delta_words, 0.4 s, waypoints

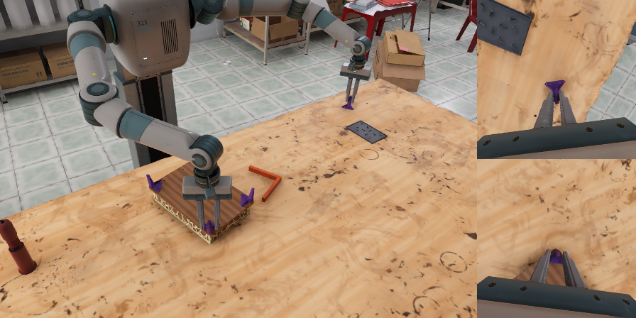R -84 828 753, -1 100 -1, -100 -1 -2, 30. L 525 888 1591, 0 100 0, -90 0 43, 14. Base. Camera 1684, 0 62 79, 100 0 0

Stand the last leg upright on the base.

R up 57 L left 37 up 54 near 27 ccw 2 close 14 B500500500
